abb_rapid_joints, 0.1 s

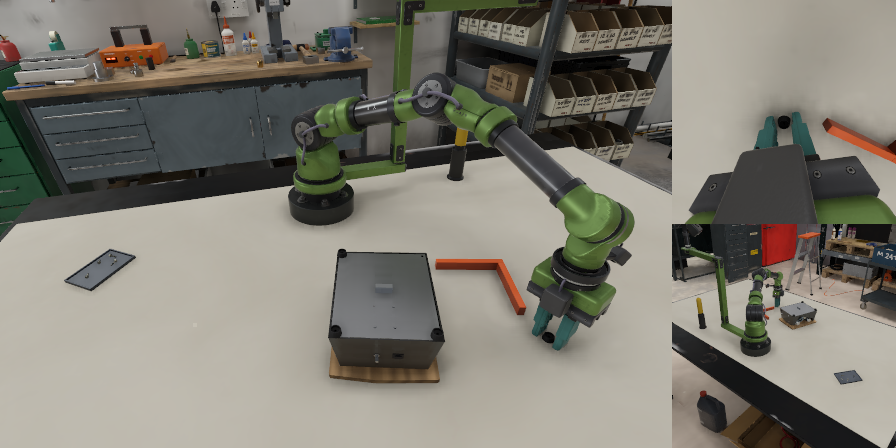R joints -42 66 -31 52 7 82 60, 510 280 12, 0 0 -100, -93 -38 0, 24. Camera 825 -128 505, -82 16 -56, 22 97 -4
MoveAbsJ [-41.8,65.9,-31.2,51.9,7.2,81.5,60.4], vmax, fine, tool0;
g_MoveTo 23.9;

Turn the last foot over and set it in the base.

MoveAbsJ [-41.7,65.6,-31.2,52.2,7.1,81.5,60.2], vmax, fine, tool0;
